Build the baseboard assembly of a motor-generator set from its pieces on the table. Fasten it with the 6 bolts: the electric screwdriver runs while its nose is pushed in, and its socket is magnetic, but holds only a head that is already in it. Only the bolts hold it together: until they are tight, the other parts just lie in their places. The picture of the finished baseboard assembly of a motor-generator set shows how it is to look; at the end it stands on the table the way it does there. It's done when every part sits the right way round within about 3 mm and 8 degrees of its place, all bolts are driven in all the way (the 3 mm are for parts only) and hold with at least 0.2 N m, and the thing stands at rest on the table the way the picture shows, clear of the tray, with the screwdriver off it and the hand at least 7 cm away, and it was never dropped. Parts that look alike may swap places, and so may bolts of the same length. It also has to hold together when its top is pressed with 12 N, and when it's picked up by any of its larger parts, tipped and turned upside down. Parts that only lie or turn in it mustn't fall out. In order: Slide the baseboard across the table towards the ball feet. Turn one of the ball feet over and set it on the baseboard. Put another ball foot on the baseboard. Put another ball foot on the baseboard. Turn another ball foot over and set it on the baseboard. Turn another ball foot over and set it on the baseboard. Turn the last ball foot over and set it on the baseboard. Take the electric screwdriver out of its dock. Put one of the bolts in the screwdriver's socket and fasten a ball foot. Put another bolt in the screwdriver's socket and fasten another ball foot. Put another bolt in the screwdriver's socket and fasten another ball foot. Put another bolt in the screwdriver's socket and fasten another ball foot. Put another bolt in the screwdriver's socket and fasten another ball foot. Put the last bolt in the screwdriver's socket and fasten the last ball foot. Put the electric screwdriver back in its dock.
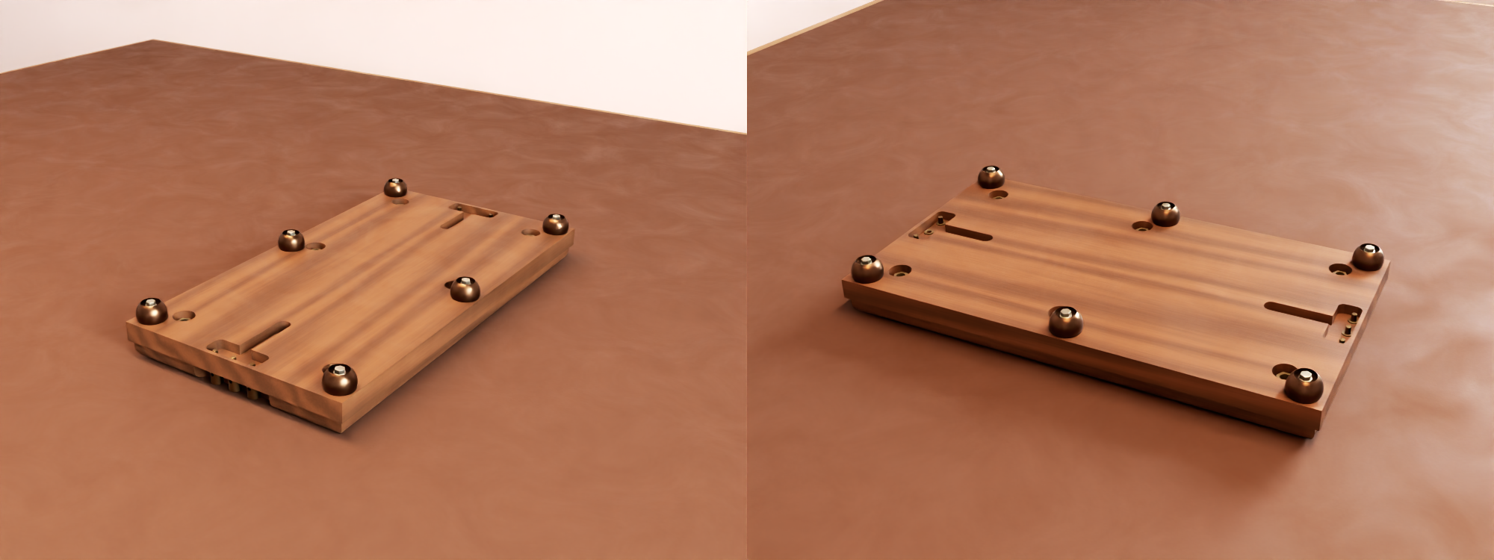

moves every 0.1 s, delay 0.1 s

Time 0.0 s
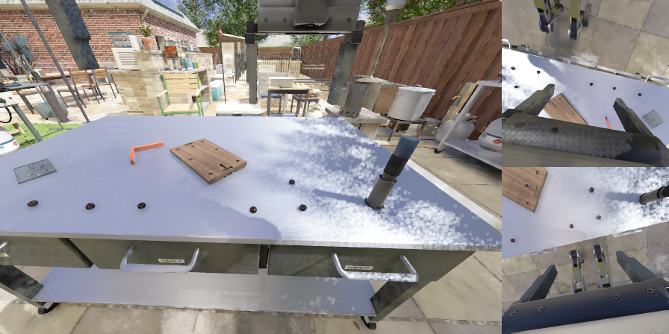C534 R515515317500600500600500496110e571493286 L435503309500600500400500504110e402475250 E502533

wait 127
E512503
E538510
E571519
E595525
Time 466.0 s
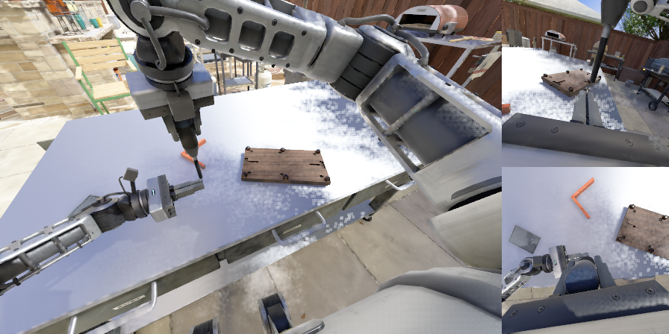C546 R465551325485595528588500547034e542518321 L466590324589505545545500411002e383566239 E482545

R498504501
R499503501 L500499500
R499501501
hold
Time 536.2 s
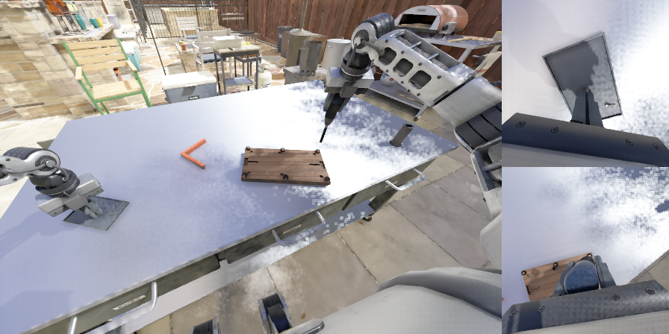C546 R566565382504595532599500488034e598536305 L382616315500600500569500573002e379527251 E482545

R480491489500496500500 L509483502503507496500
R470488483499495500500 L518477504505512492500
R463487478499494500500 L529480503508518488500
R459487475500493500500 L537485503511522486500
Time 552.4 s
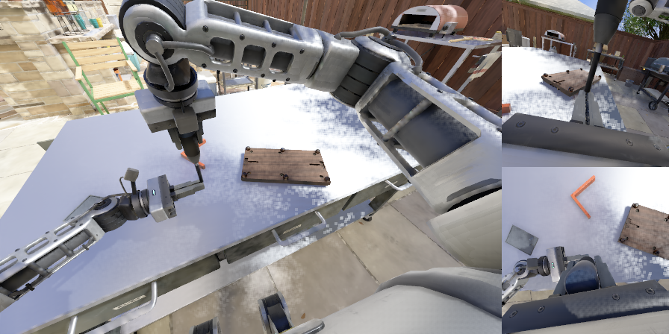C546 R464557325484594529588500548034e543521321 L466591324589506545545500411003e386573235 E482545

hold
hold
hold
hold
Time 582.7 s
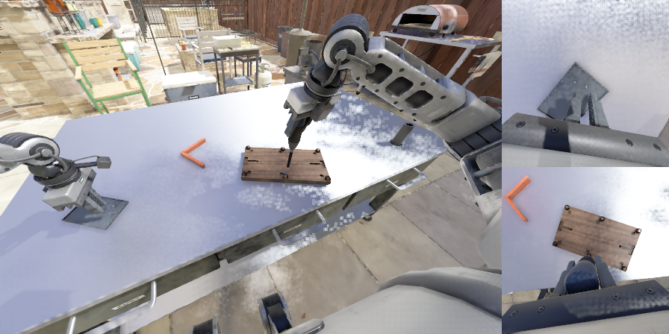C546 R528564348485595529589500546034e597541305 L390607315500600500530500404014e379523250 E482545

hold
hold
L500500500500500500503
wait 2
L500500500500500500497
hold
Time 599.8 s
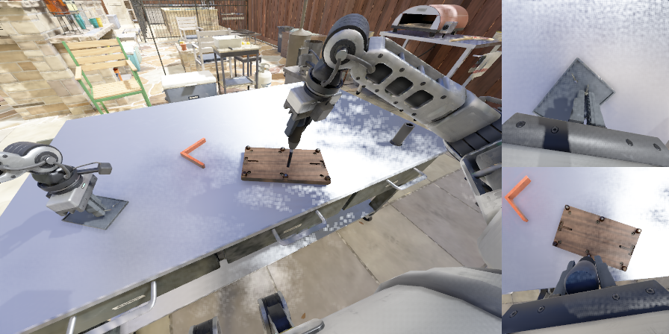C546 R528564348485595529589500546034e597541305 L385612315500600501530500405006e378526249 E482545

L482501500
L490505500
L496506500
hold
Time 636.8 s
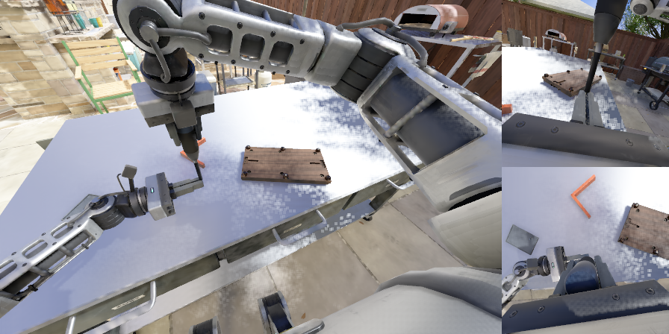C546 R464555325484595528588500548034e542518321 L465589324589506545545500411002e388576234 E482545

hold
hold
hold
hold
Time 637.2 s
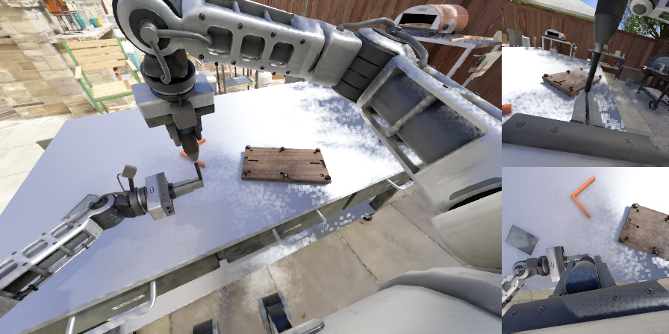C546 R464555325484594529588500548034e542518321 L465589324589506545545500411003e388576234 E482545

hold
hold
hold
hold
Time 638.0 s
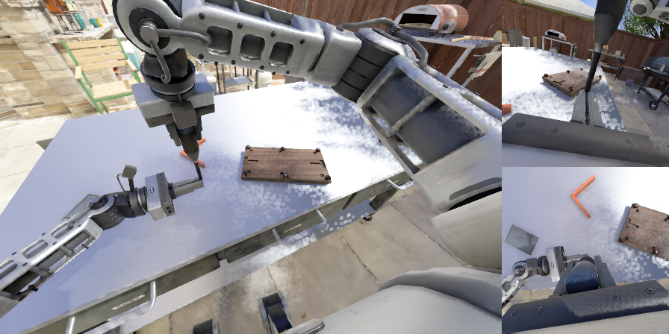C546 R464555325484595528588500548034e542518321 L465588324589506545545500411003e388576234 E482545

hold
hold
hold
hold
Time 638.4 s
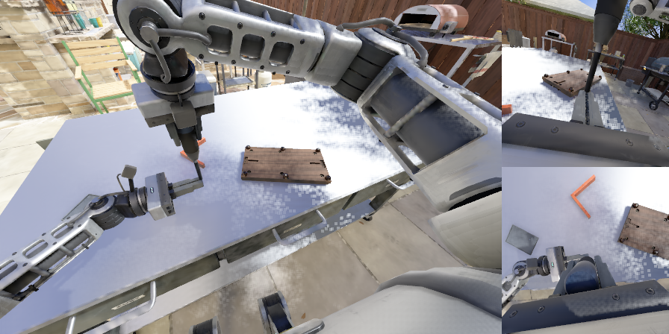C546 R464555325485595528588500548034e542518321 L465589324589506545545500411003e388576234 E482545

hold
hold
hold
hold
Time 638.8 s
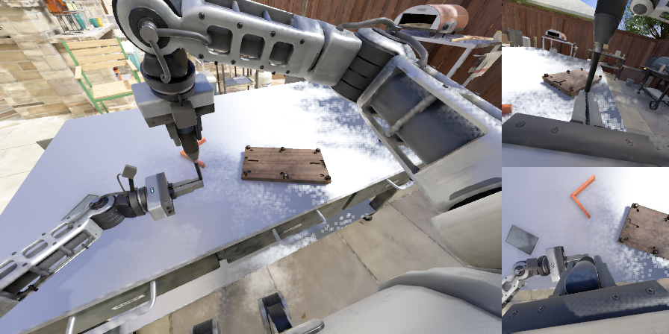C546 R464555325484595529588500548034e542518321 L465589324589506545545500411003e388576234 E482545

hold
hold
hold
hold
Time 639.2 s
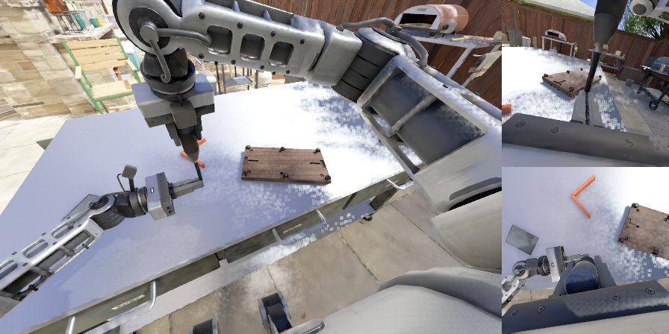C546 R464555326484595528588500548034e542518321 L465589324589506546546500411003e388576233 E482545

hold
hold
hold
hold
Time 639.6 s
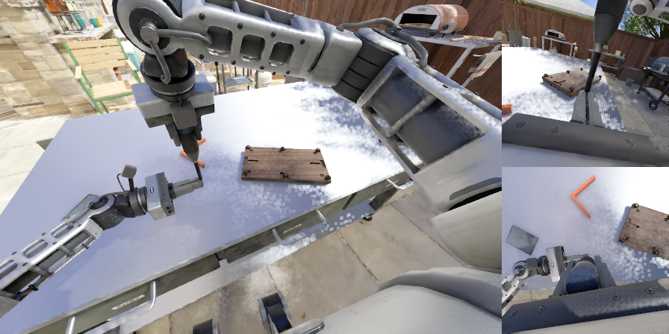C546 R464555325484595529588500548034e542518321 L465589324589506545545500411003e388576234 E482545

hold
hold
hold
hold
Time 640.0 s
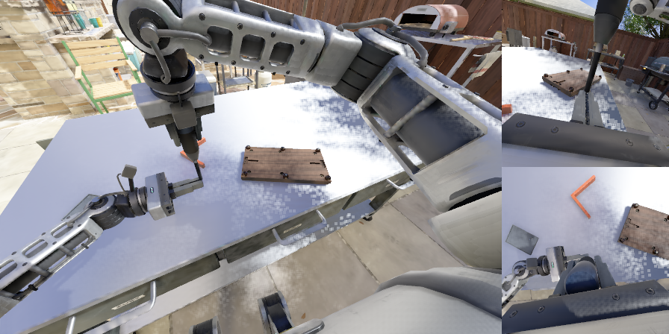C546 R464555326484595528588500548034e542518321 L465589324589506545546500411003e388576234 E482545

hold
hold
hold
hold
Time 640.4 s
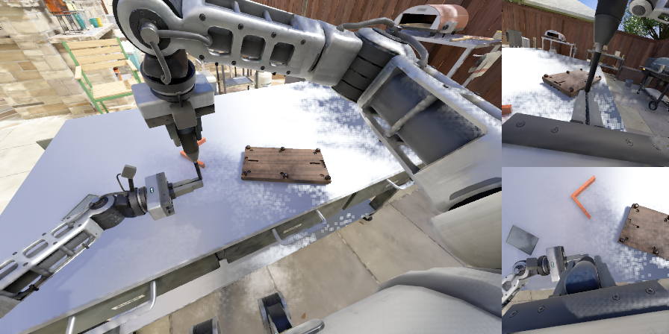C546 R464555325484594529588500548034e542518321 L465588324589506545545500411003e388576234 E482545

hold
hold
hold
hold
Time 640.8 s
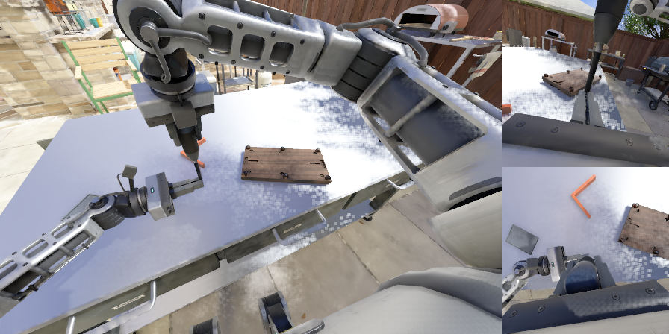C546 R464555325484595528588500548034e542518321 L465589324589506545545500411003e388576234 E482545

hold
hold
R500502500
R500499499
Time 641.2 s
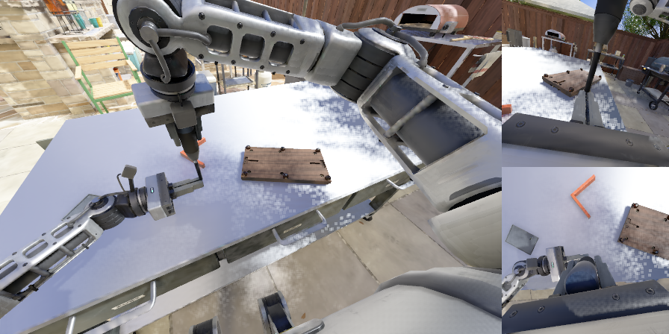C546 R464554325484595528588500548034e542518321 L465588324589506545545500411003e388576233 E482545

R500495499 L500498500500500499514
R500495499 L500499500500499499511
hold
L499502500500500500500
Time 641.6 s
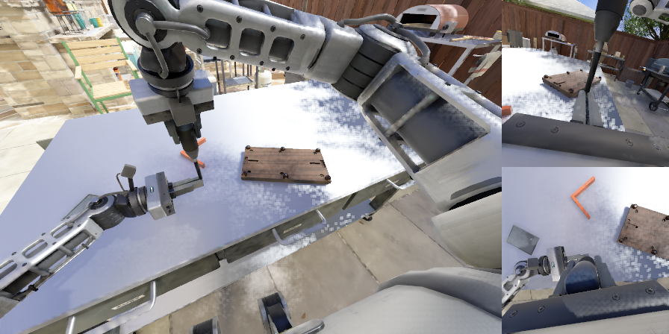C546 R464553325485594529588500548034e542517321 L466588324589505546546500411002e388576233 E482545

hold
hold
hold
R500494500
R501488500
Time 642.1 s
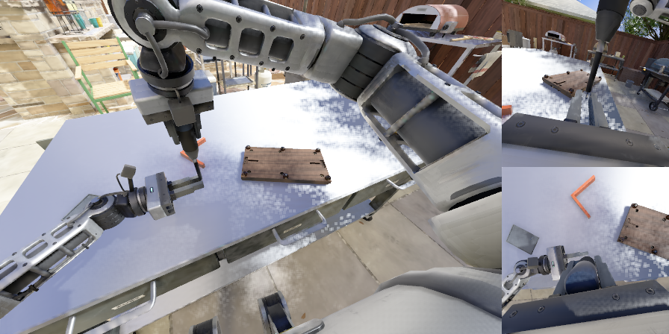C546 R464553325485595528588500548034e542517321 L465588324589505545546500411013e388576233 E482545

R503478501
R507470502 L501500500
R521477504500502500500e518484499 L505500501499500502500
R537490508500504500500e536486499 L510501504498501504500
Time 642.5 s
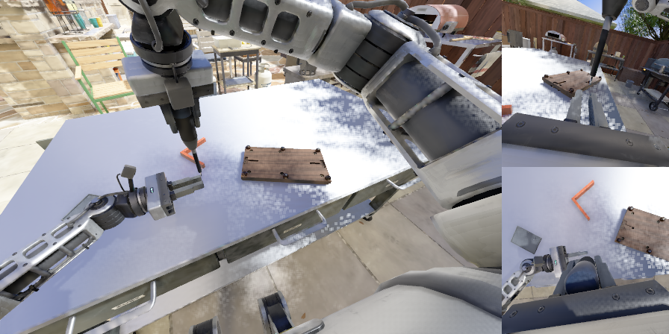C546 R467543326485595528588500547034e546512320 L466588324589506546546500411013e388576234 E482545

R546500510500505500500 L521501510497503508500
R546503509499505500500 L530503516496503512500
R545503509499505499500 L536503519494504516500
R545503508500505499500 L539506519493505518500e509459556
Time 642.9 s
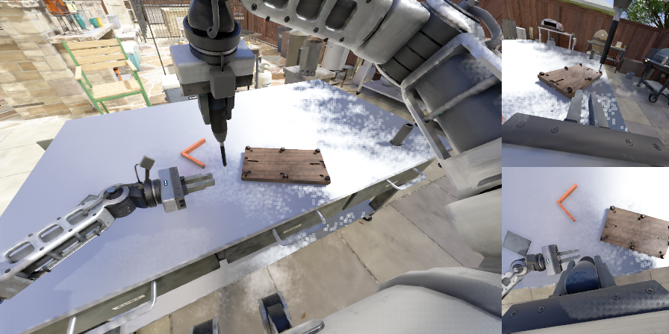C546 R484544329486595529591500542034e560512319 L474590329589517542543501409013e389572243 E482545

R546505509500506500500 L539509521493505518500
R547507509500506500500 L538512521493505519500
R547508509500505499500 L538515520493505519500
R547508509500505499500e541508481 L538517520493505518500
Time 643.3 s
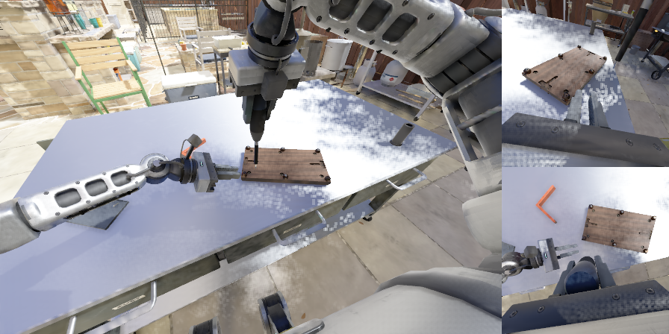C546 R504546333489595530594500534034e579516315 L492594338583545532534502406013e398555268 E482545

R546509509500505500500 L537519520494506517500
R546510510500505500500 L535519519494506516500
R545512511500505500500 L528519515495504513500
R545513511500505500500 L519518510497502509500
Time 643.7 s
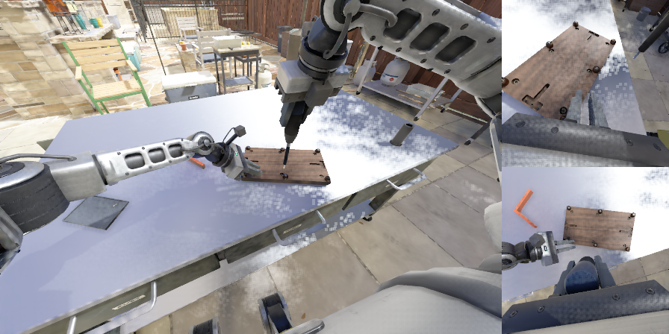C546 R528552338492595531597500526034e600523303 L510603347569570518524501403013e427547286 E482545

R545513511500505500500 L509515505498501505500
R545513510500505499500 L503511502
R545513509500505499500 L500506500
R544513509500505500500
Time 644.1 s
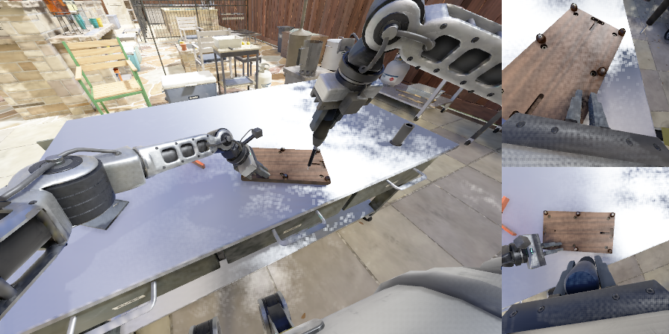C545 R548558342495595531598500518034e612527290 L513608349565575515523500403013e434548287 E482545

R539515509500505500500
R532516507500504500500
R519515504
R507513501
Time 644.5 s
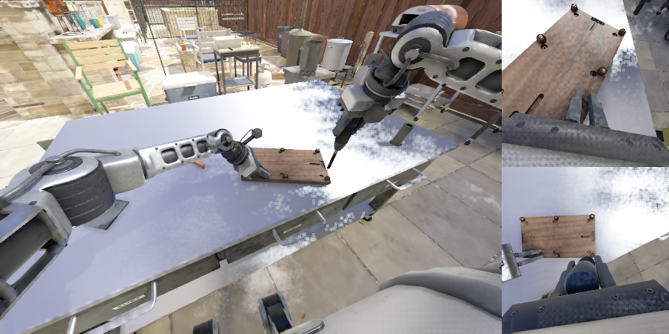C545 R564565346496595532599500512034e618529280 L513608349565575515523500403013e434548287 E482545

R501507501
R500502500
hold
hold
hold
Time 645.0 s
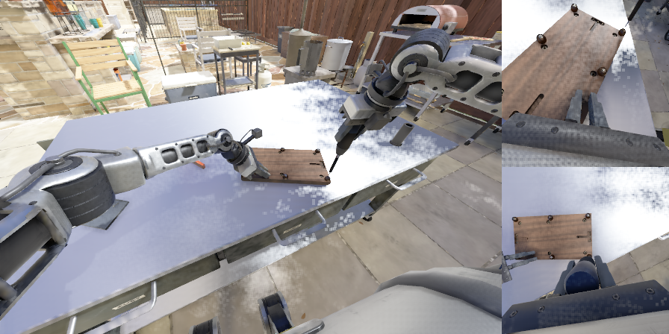C545 R564568346496595532599500512034e618530280 L513608349565575515523500403013e434548287 E482545

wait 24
R500501500
R500502500
R500504499
R500505499
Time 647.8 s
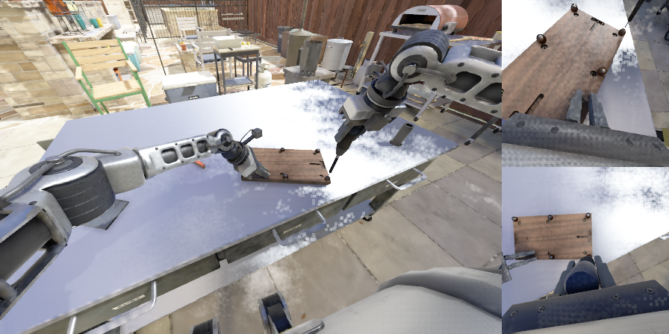C545 R564569346496595532599500512034e618530280 L513608349565575515523500403013e434548287 E482545

R500505500
R500505500
R500505500
R500505500
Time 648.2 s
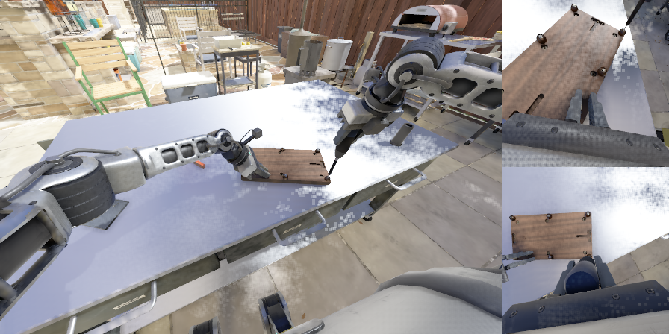C545 R564571345496595532599500512034e618530279 L513608349565575515523500403013e434548287 E482545

R500499500 L500500500
hold
hold
hold
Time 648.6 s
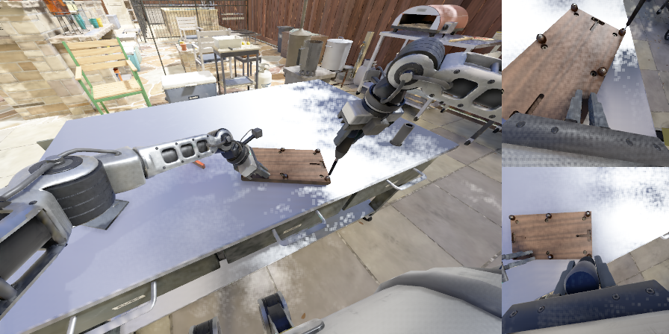C546 R564571345496595531599500512034e618530279 L513608349565575515523500403013e434548287 E482545

hold
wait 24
R501500501
hold
hold
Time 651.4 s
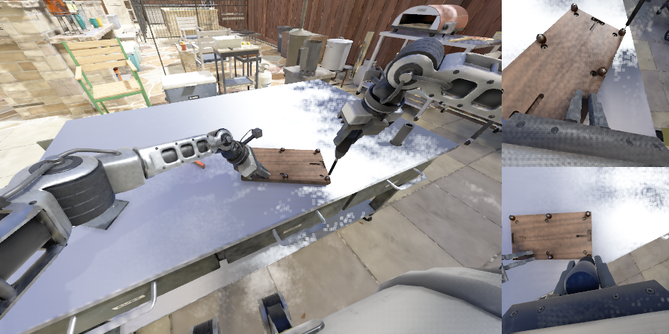C546 R564571346496595532599500512034e618530279 L513608349565575515523500403013e434548287 E482545

R501500500
R501500501
hold
hold
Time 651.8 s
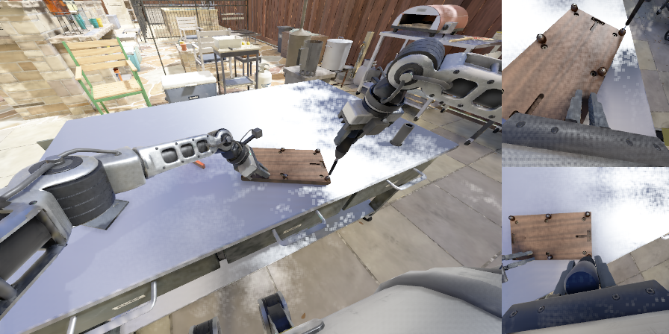C546 R565572346496595531599500512034e618530279 L513608349565575515523500403013e434548287 E482545

R499499500
R498500499
hold
R500500498
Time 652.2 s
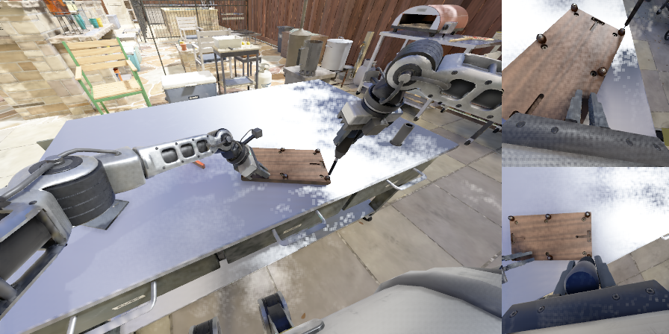C546 R564572346496595532599500512034e618530279 L513608349565575515523500403013e434548287 E482545

hold
R501500499
R502500500
R502500501
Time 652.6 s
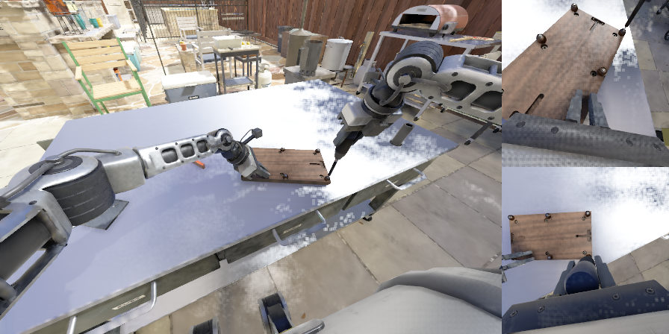C546 R565572345496595532599500512034e618530278 L513608349565575515523500403013e434548287 E482545

R501500502
R499500502
R498500501
R497500500
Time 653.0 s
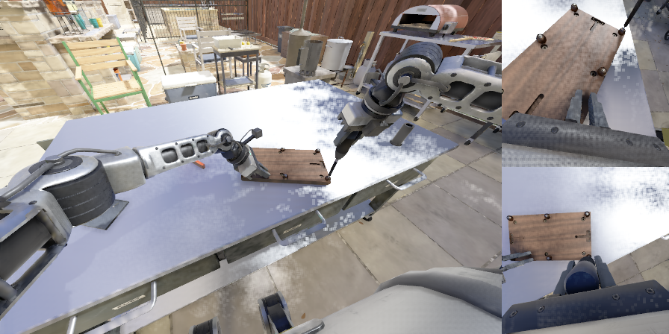C546 R565573346496595531599500512034e618530279 L513608349565575515523500403013e434548287 E482545

R498500499
R500500498
R501500498
R501500499
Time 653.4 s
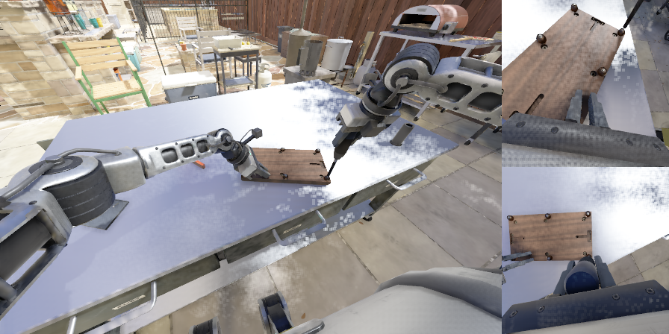C546 R564573346496595532599500512034e618530279 L513608349565575515523500403013e434548287 E482545

hold
R500500500
hold
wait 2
Re499508501
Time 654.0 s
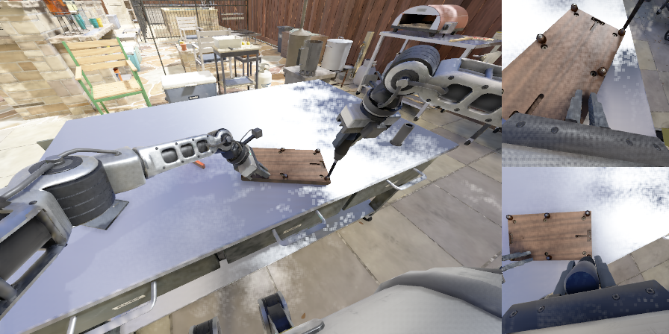C546 R565574346496595532599500512034e618530279 L513608349565575515523500403013e434548287 E482545

Le500500500
Re500503501
hold
hold
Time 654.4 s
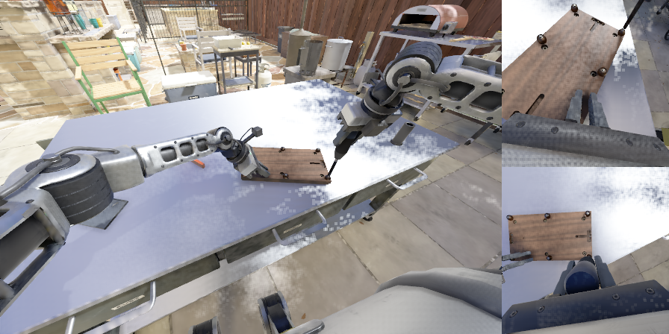C546 R565571346496595531599500512034e618530279 L513606349565575515523500403013e433547287 E482545

hold
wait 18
R500500499
R499501499
R499502499
